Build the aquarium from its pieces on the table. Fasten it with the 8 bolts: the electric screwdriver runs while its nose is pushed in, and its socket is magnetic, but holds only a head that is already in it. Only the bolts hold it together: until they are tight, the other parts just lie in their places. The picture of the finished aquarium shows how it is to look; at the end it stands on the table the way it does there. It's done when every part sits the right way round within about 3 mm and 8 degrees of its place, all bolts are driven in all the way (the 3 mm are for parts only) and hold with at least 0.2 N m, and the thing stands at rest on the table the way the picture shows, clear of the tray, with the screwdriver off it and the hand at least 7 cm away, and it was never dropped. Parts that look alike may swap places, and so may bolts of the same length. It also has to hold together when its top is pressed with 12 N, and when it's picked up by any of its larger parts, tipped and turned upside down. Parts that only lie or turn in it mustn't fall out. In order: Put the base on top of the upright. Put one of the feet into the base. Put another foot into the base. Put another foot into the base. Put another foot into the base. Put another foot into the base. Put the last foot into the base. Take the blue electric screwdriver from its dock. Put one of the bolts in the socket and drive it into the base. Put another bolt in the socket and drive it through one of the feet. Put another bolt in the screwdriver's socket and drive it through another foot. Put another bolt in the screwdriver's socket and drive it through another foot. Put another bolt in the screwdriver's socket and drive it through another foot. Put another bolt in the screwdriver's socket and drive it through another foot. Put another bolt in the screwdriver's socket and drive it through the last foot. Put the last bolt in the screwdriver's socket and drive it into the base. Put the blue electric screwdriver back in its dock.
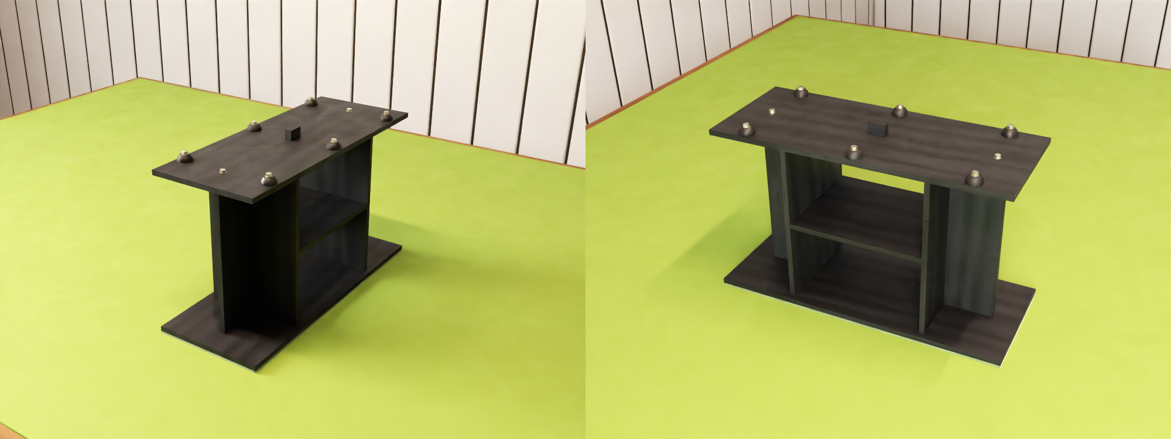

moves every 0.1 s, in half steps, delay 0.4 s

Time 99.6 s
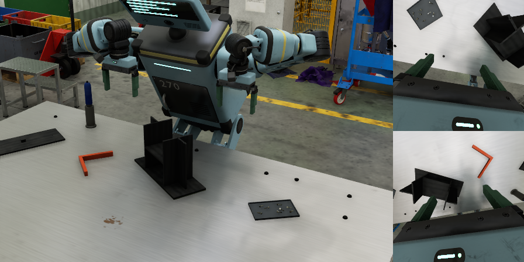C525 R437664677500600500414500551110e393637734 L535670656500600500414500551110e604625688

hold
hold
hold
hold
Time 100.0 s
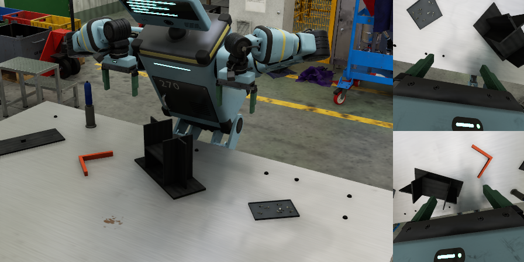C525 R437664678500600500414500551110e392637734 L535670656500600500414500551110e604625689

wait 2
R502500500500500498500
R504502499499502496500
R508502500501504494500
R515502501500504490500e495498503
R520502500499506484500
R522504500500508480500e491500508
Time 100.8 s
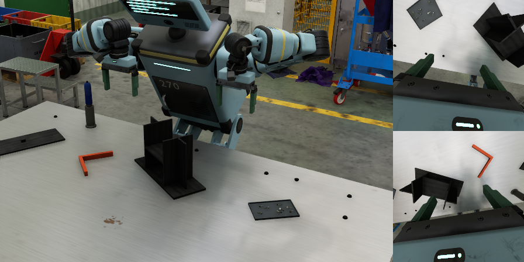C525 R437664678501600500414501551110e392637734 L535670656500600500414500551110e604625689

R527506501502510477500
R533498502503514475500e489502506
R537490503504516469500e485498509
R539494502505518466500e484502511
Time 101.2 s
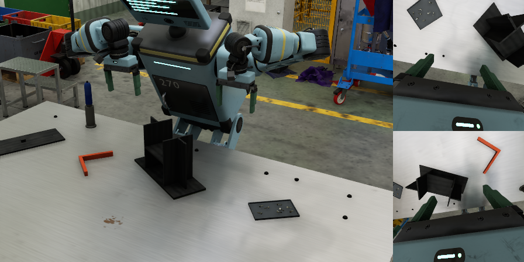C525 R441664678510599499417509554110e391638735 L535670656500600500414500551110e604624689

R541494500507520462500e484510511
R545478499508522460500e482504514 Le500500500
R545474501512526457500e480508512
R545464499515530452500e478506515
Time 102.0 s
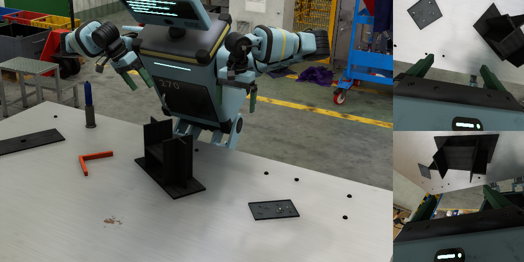C525 R458659678558582498449538577110e385639739 L535670656500600500414500551110e604624689

R507434472537542440500e474516522
R495420466540542437500e476506525 Le498496502
R479428457546544434500e475512526
R461438447552546433500e475520526
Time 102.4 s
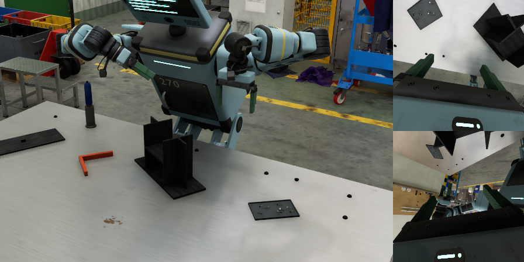C525 R465649676584553492487534593110e381641743 L535671656501600500414500551110e604623688

R444432442551546431500e475510527
R426454437555544430500
R409462435559546427500e475512529
R396488431563546426500 Le500500500
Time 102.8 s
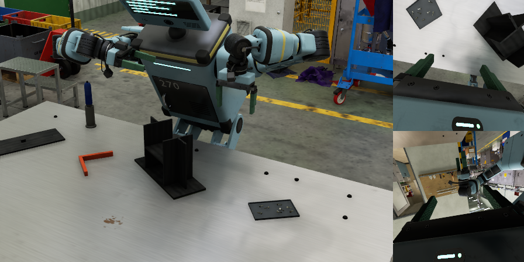C525 R462632667595515472528499596110e375644747 L535670656500600500414500551110e604625688

R383504434563546426500e478510531
R371534438566546423500 Le498510500
R368538451562546424500
R365582460567546425500
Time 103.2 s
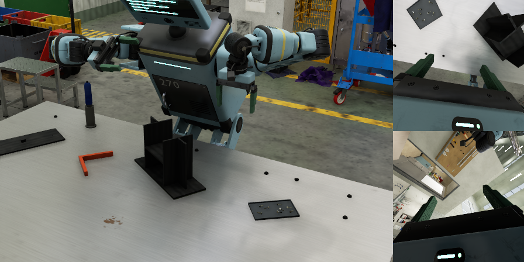C525 R442621652576484437539435565110e369646755 L535670656500600500414500551110e604624689

R369584477565548426500e482504534
R373612495567550425500 Le500500500
R384624513565548428500
R392630530564550432500
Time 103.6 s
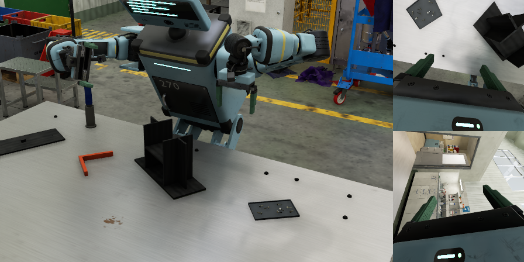C525 R418630641545486412510403520110e365649760 L535670656500600500414500551110e604625688

R395592546557554440500
R393570556551556447500e492478530
R388534563542560453500 Le500500500
R388516573538562456500e496460529
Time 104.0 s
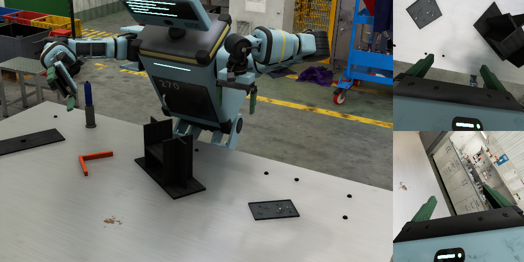C525 R388657643507523403449417476110e360651769 L535670656500600500414500551110e604625689

R395520584536564456500e498460531 Le498510500
R402500593528568456500
R415522603530568455500e496480533
R425504605524566456500
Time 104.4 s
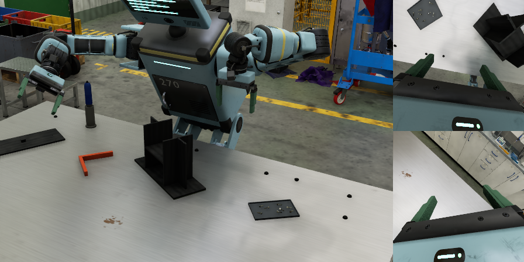C525 R365669657483556419414452485110e358647776 L535671656501600501414500551110e604624688

R440508606522564459500e499478535
R454506605523562463500
R465500601522558465500
R476496595520552467500e500484529
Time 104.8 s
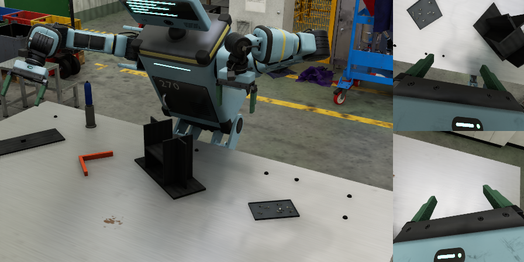C525 R346670678471578445405483525110e358641784 L535670656500600500414500551110e604625689

R482496591518550470500
R490494582517546474500
R495494575518540476500e500492520
R499492567516534478500
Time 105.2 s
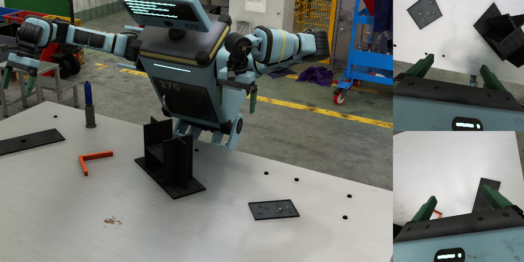C525 R338671700476592470422500562110e357638791 L535670656500600500414500551110e604625689

R500492561515530481500
R500494553513528483500
R503492544512524487500
R504492538510518490500e502492512
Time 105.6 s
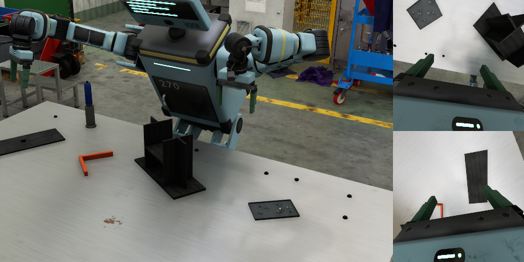C525 R337669717487598487445504583110e357636797 L535670656500600500414500551110e604624689

R504494530508514490500
R502496522505512493500
R501498514503508495500
R499498506
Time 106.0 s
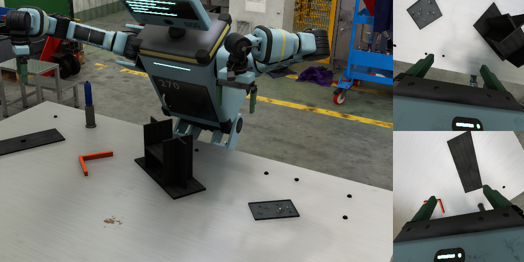C525 R338667727496600497461501592110e357636800 L535670656500600500414500551110e604625689

hold
hold
hold
hold
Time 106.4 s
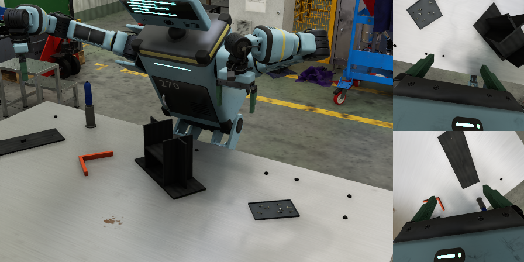C525 R338667730500600500467500594110e357636801 L535670656500600500414500551110e604625689

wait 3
R498512500500508500460
R494532501500522500460
R489558504500540500460
R483582505500558500460
R479598508500568500471e493530518
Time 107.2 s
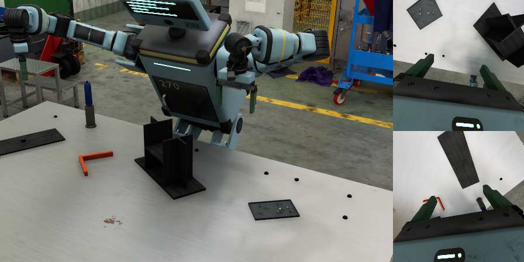C525 R338667730500600500469500595100e357636801 L535670656500600500414500551110e604625689

R479600506500570500500
R481598506500570500500
R481602506500572500500
R478600504500570500500e496526503
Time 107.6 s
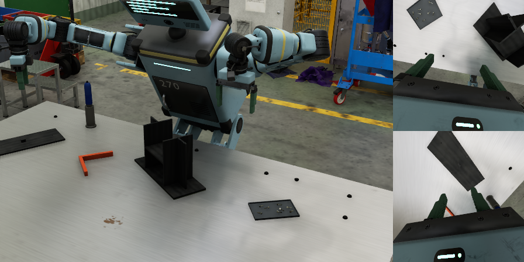C525 R334684731500600501508499600043e356642804 L535670656500600500414500551110e604625689

R478600504500570500500
R480602504500564500500
R485602505498552500500
R491586504498534500500
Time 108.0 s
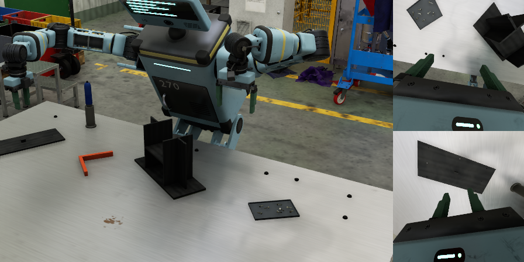C525 R331703732500600501552499586042e355648805 L535670656500600500414500551110e604625689

R496564503500516500500e498514492
R500542500
R500520498
R500510498
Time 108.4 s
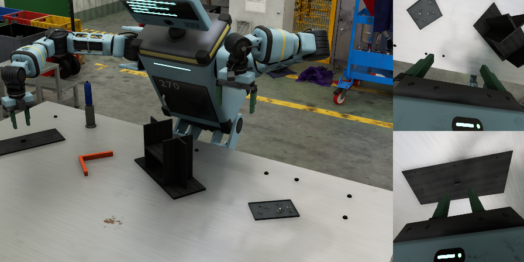C525 R327727733501600501584499555042e354655803 L535670656500600500414500551110e604625689

hold
hold
hold
hold
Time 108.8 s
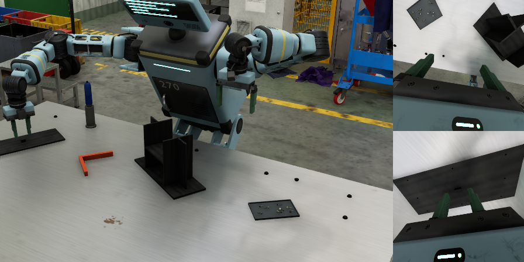C525 R327733733501600501585499553042e354657802 L535670656500600500414500551110e604625689

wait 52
R500506500
R498516500
R498522500
R498522500
R498518500
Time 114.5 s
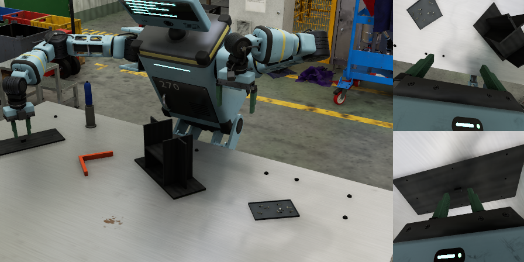C525 R327733733501600501585499553042e354657802 L535670656500600500414500551110e604625689

R500512500
R500508500
R500506500
hold
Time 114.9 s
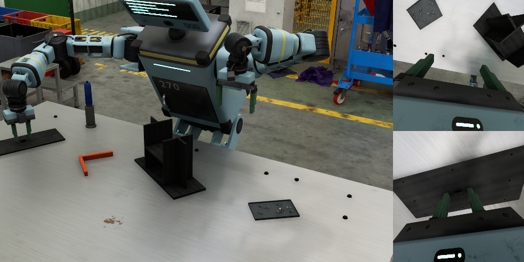C525 R326737733501600501585499553042e354658801 L535670656500600500414500551110e604625689

hold
R500500500498500500460
R500500500498500500460
R500500500500500500463
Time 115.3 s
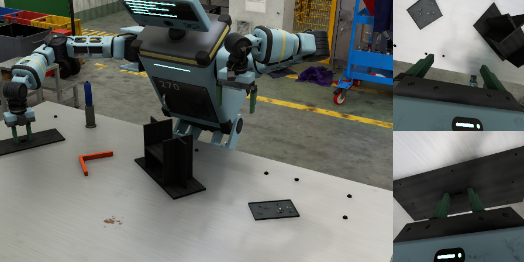C525 R326739733501600501585499553042e354659801 L535670656500600500414500551110e604625689

R500500500
hold
hold
hold
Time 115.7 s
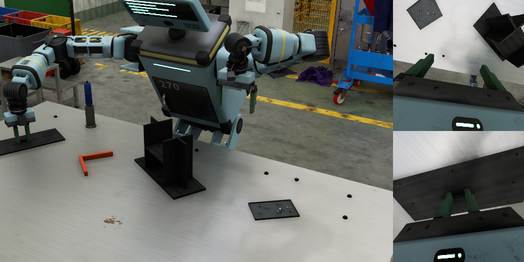C525 R326739733501600500585499553018e354659801 L535670656500600500414500551110e604625689

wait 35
R500490500e501504504 L500490500e501482504
R500474498500500500500 L500476500e500462510
R498458498498500502500e504498511 L500460502498500500500e499444515
R500448498 L500452502e499432515
R500438500e508480509 L500440502e497420515
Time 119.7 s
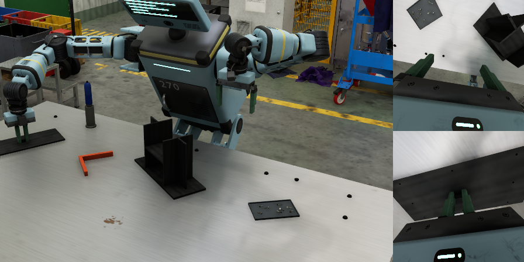C525 R326739733501600500585500553017e354659801 L535670656500600500414500551110e604625689

R499430496e511474504 L502434500e497412515
R500432500500500500500e515466503 L502432500498500502500e499408515
R500432498e518460498 L500434502e500406510
R500442502e524466495 L500442502e501408504
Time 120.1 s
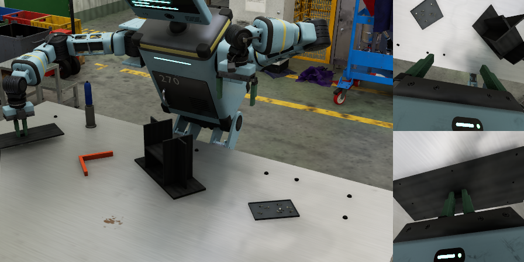C525 R326729733500600499585501553017e355656803 L535660656500600499414501551110e603610693

R500454502e527476493 L500456500e500416498
R500472502e531490490 L500470498502500500500e500432492
R503492504502500500500e530508488 L499488496e501456485
R503506504502500500500e524518489 L499502496502500498500
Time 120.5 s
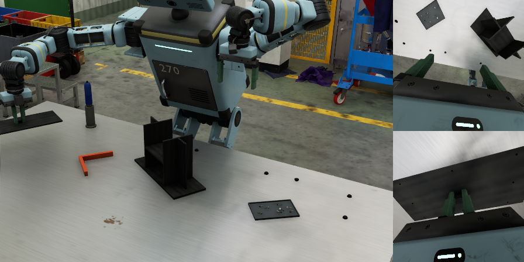C525 R326714733500600499585501553017e356649804 L535645657499600499414500551110e601592698

Le502492489
L500504500500500500500
hold
hold
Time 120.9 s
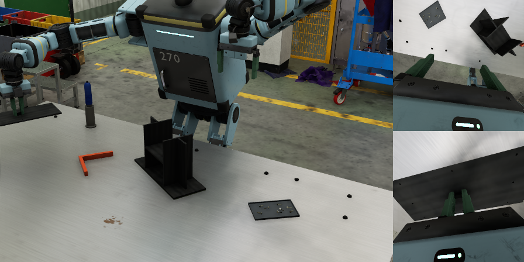C525 R326709733500600500585500553017e361649802 L535640656500600500414500551110e600582697

R500494500
hold
L500498500
hold
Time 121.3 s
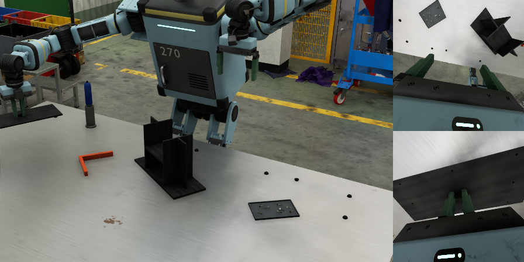C525 R326710733500600500585500553017e361650802 L535641656501600500414500551110e600583696

hold
hold
hold
hold
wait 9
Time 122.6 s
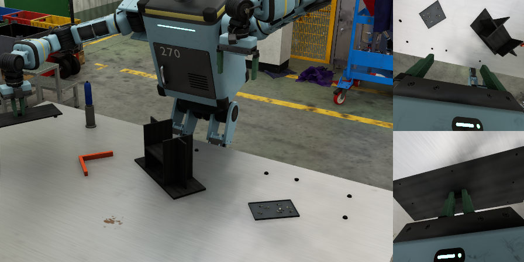C525 R326710733500600500585500553017e361650802 L535641656500600500414500551110e601583696

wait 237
R511496496500496500500
R528492488500490500500
R553482477500480500500
R576474464500472498500
R591470457500468498500
R594470459500468500500
R594470459500466500500
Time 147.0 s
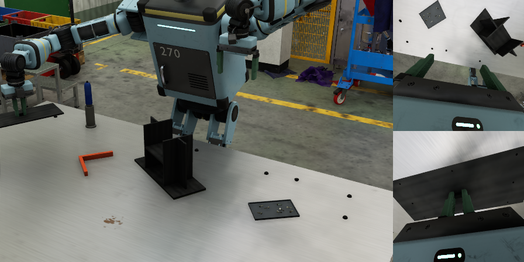C525 R330709732500600500582500558017e361650802 L535641656500600500414500551110e601583696

R593470457502466498500e503496465
R591472457502466498500
R591472457500466500500
R591470457500466500500
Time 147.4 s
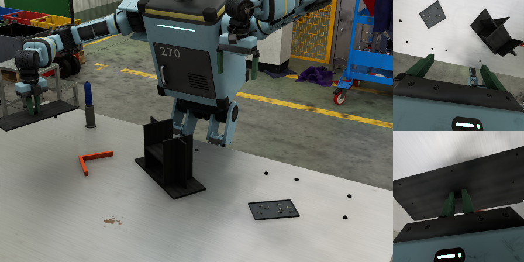C525 R350703723500600500566500575017e362651799 L535641656500600500414500551110e601583696

R592470459500466500500
R592470459500466500500
R592470459500468498500e520492439
R593470457500468498500
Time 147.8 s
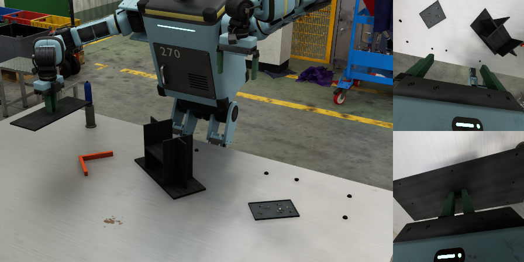C525 R367697715500600500547500588017e362650792 L535641656500600500414500551110e601583696

R591470457500466500500e525478434
R591472457500466500500e525470432
R591468457500466498500
R594472459500466498500e537464431
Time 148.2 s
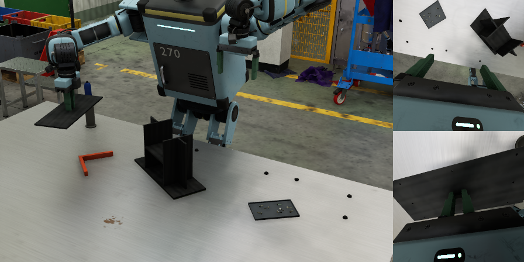C525 R389690705500600500521500598017e368649775 L535641656500600500414500551110e601583696

R593470457500468500500
R591470457500468500500e549468431
R592472461500466500500
R592466459498466500500
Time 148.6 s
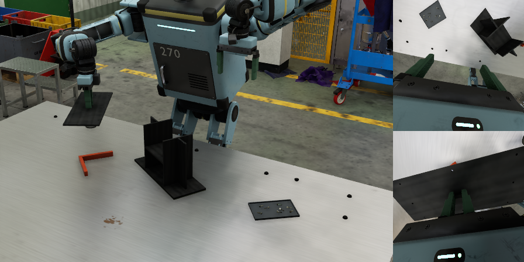C525 R409684696501600501495499600017e374643761 L535641656501600500414500551110e601583696

R590466462498466498500e562456443
R581472465500470498500
R558480474500480500500
R537490482500488500500
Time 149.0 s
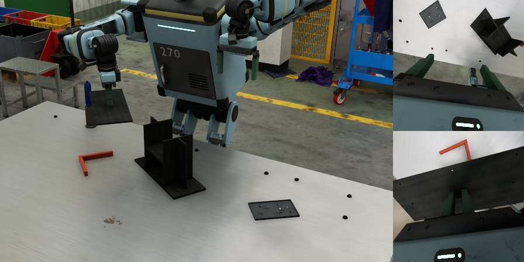C525 R429678687500600501470499595017e386637746 L535641656501600500414500551110e601583696

R520492488498492500500
R511494494
R504498499
hold
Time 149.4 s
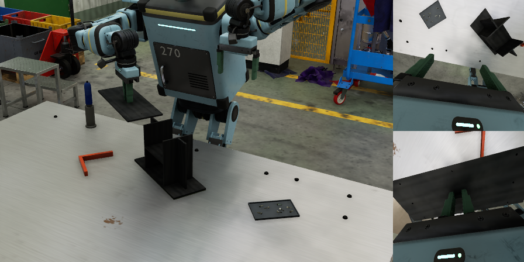C525 R445673680500600501452499588017e397631738 L535641656501600500414500551110e600583696

hold
hold
hold
B500503500
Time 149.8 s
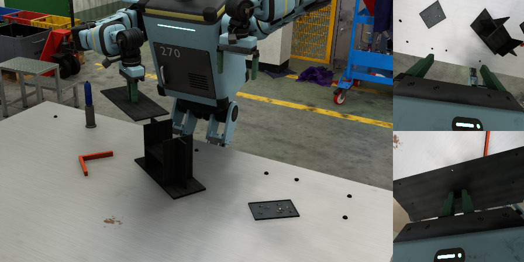C525 R447672679500600500450500587017e398631737 L535641656500600500414500551110e601583696

B500509500
B500517500
B500524500
B500529500
B500531500
B500532500
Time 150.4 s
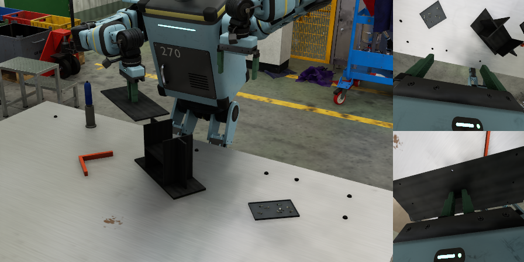C525 R447672679500600500450500587017e399631737 L536641656501600500414501551110e602583695

B500530500
B500525500
B500518500
B500511500
